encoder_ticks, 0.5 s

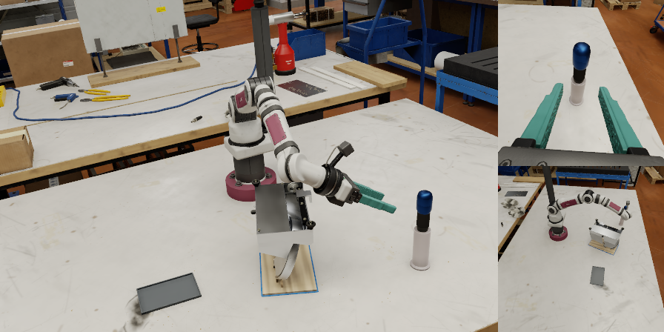R joints 9 58 57 34 91 42, 568 119 207, 15 84 -53, 98 -18 1, 50. Camera 1382 -471 818, -85 29 -45, 37 92 -10
2151,2705,2694,2438,3084,2524,50

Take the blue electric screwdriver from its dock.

2098,2747,2688,2485,3013,2548,50
